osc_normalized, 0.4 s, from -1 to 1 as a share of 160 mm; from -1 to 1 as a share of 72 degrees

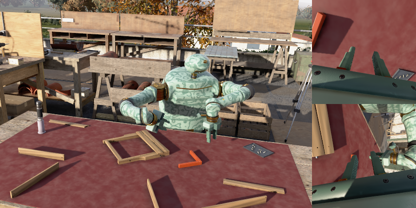R 532 -302 190, -43 75 -50, -25 44 86, 32. L 533 -18 82, -5 9 -99, -44 89 11, 43. Base. Camera 1926 -764 826, -91 26 -33, 27 96 3

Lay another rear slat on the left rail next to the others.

[0.000, 0.000, 0.000, 0.000, 0.000, 0.000, 0.42, 0.000, 0.000, 0.000, 0.000, 0.000, 0.000, 0.21, 0.028, 0.068, 0.009]
